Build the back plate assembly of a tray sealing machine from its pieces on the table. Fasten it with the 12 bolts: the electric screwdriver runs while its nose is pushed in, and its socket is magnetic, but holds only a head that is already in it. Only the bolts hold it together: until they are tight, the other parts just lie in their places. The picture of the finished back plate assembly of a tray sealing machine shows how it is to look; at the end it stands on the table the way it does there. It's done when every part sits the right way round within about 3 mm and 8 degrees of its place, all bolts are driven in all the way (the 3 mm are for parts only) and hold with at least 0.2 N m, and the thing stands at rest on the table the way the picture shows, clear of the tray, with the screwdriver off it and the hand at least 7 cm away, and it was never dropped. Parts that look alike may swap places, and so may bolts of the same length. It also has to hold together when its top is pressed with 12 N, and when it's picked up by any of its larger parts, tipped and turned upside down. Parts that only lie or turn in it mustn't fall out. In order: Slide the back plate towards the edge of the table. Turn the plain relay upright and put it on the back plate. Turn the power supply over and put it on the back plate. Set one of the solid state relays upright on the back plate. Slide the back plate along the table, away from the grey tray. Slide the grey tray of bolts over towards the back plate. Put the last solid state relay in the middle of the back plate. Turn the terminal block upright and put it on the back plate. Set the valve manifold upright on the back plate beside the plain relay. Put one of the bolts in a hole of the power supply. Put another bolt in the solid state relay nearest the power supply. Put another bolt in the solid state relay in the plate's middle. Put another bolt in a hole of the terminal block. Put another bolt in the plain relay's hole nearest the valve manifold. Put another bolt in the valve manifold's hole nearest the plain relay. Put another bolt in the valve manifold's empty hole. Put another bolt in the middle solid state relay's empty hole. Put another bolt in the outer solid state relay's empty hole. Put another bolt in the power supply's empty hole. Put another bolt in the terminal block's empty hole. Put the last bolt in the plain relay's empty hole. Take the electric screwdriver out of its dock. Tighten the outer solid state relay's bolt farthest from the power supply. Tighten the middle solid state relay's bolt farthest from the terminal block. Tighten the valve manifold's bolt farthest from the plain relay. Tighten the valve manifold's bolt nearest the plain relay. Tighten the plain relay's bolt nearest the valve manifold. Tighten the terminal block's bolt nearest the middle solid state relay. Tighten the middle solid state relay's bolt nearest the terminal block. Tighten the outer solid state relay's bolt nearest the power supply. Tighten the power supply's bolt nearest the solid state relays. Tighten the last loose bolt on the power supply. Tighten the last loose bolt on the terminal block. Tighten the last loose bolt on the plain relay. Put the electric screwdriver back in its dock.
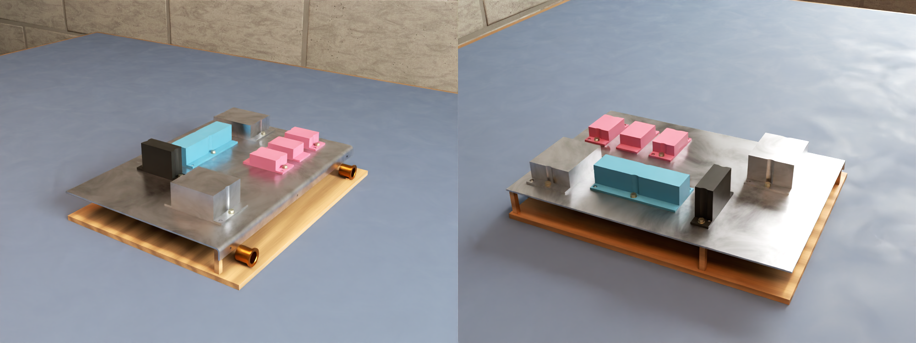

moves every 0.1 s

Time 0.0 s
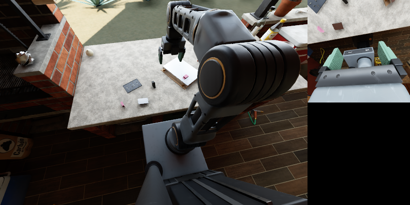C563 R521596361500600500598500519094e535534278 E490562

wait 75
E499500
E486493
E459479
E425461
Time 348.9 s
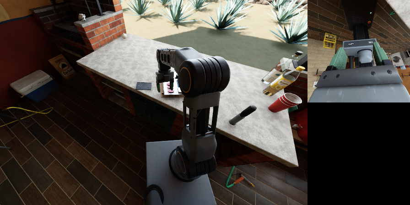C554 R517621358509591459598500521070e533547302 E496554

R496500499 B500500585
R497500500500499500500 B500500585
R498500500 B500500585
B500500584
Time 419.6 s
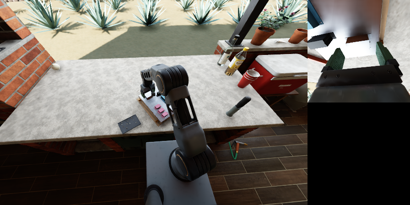C554 R488662386500600501420501441085e516566320 E496554

hold
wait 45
R500498500
R499495500500499500500
R498493498500495500500
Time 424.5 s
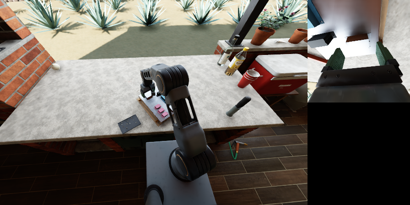C554 R488661386500600501420501439085e516566320 E496554

R496492495501489501509
R493492490502480502500
R491493486502472502500
R489494484502467503500
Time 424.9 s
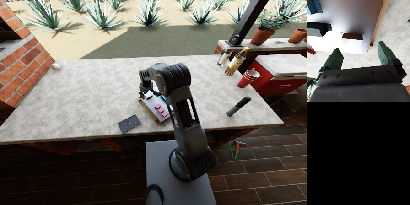C554 R485658381497600503445501416094e516562316 E496554

R489496482502464504500
R490497481502463505500
R490498481501462505500
R491498481500462505500
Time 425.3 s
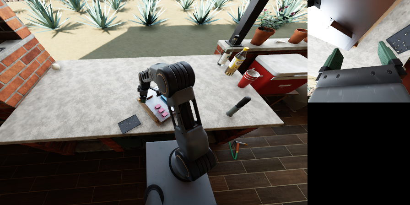C554 R481657374489599502491501400094e516557311 E496554

R492498481499462505500
R493497481498462505500
R494497481498463505500
R494497482497463505500
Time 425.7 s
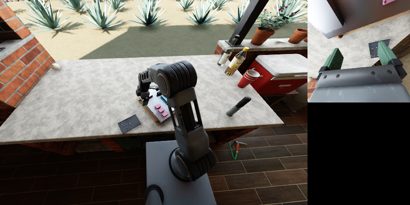C554 R477656366483598492546501411094e517555309 E496554

R495497482496462504500
R496498483496462503500
R496498484496462503500
R496497484495462503500
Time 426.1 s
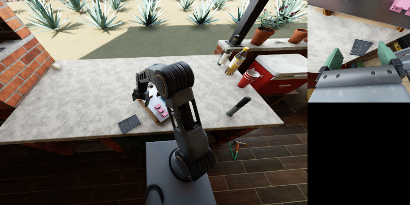C554 R475654358487596477587501451094e515556309 E496554

R497498485495462502500
R497498486495463501500
R497498486495463500500
R497498488495463499500
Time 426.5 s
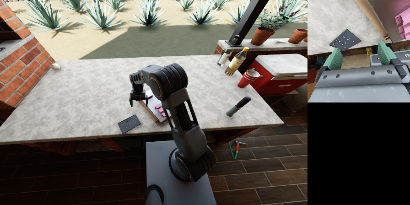C554 R474653351504594466599501513094e511558309 E496554

R497499488495462499500
R496500489495462498500
R496501490495463497500
R495501490496463497500
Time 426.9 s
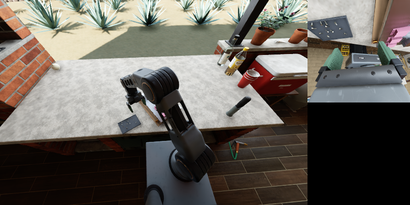C554 R473653346527591467576501565094e505561308 E496554

R494501490497463497500
R494501491497462496500
R494501492498462495500
R494501492499463495500
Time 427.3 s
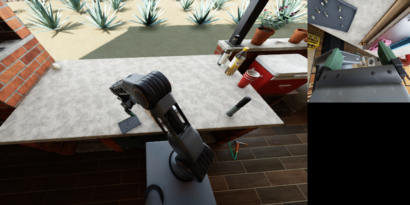C554 R470654342546588486529500596094e498562303 E496554

R493501491499463495500
R492501492499463495500
R490501492500463495500
R490501492502463495500
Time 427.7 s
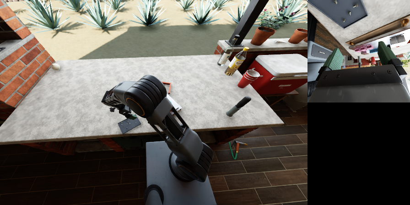C554 R466654339553584514473501596094e494560296 E496554

R489501491502463496500
R489501490502462496500
R489501490503463496500
R492501493503476498500
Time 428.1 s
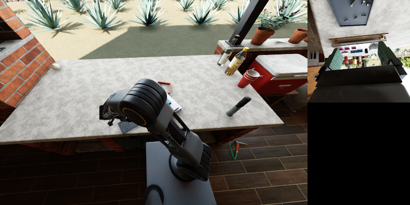C554 R462655335542579544427501568094e494556287 E496554

R497501498501491499500
R499500500
R500500500
hold
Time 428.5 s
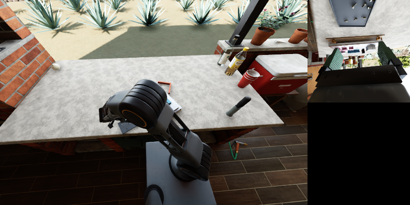C554 R461655334541579546424501565094e494555286 E496554

hold
R498500499501494500500
R493500494502480499500
R490500490503469498500
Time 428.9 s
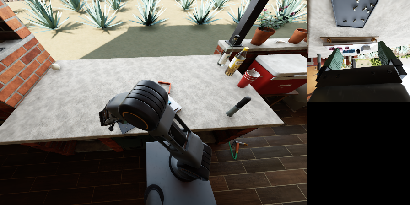C554 R459655333532578554413501549094e495554284 E496554

R489501489504468498500
R490501491504473499500
R493500494502481500500
R497500496501489500500
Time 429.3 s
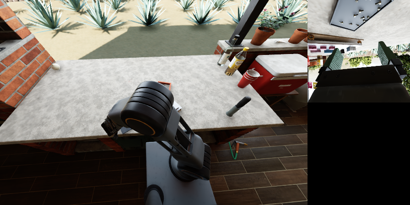C554 R456655330512575565402501518094e498551279 E496554

hold
R500500500500499500500
hold
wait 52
R500499500
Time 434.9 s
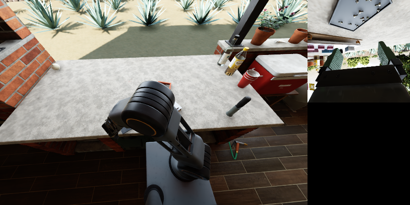C554 R456655329509575566401501513094e498550279 E496554

R500497500500501500500
R499496499501504500500
R498498499503510499500
R497502498505518498460
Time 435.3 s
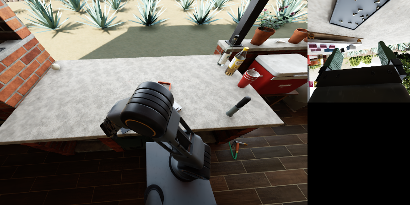C554 R455654329515573567402501521094e497551279 E496554

R495506496507527498460
R494511494508533497460
R493515493508536495500
R493517493507537493460
